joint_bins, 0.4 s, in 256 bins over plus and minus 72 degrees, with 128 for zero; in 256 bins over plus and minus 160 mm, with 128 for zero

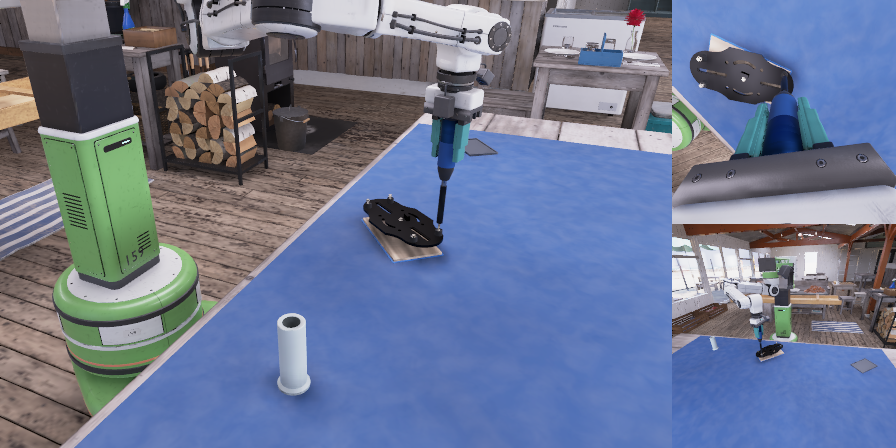R joints 42 102 -100 94 -78 79 -26, 811 48 220, -1 0 -100, 97 -25 -1, 34. Torso joints 386. Base. Camera 1021 -912 557, -37 81 -46, 91 42 0

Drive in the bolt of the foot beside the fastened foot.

128 128 128 128 128 128 128 0 128 128 128 128
